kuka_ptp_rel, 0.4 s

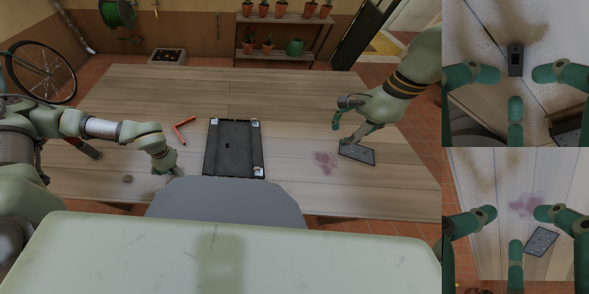R joints 113 69 -100 122 -116 116 -138, 382 -346 1020, 0 0 -100, 88 -48 0, 46, tips 0 -31 147, 26 16 147, -27 16 147. L joints 81 52 -112 135 -141 88 61, 325 221 798, 0 0 -100, 100 -2 0, 36, tips 0 27 133, 22 -13 133, -22 -13 133. Torso joints 347. Base. Camera 94 4 1367, 53 4 -85, 7 -100 0

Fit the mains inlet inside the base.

L: PTP_REL {A1 -0.05, A2 -0.02, A3 0.00, A4 0.02, A5 -0.07, A6 0.01, A7 0.05}
L: GRIP(31.3)
L: SET_thumb({thumb_x 0.0, thumb_y -2.3, thumb_z -1.5})
L: SET_index({index_x 0.6, index_y -0.1, index_z -0.2})
L: SET_middle({middle_x -0.9, middle_y -0.6, middle_z 0.4})
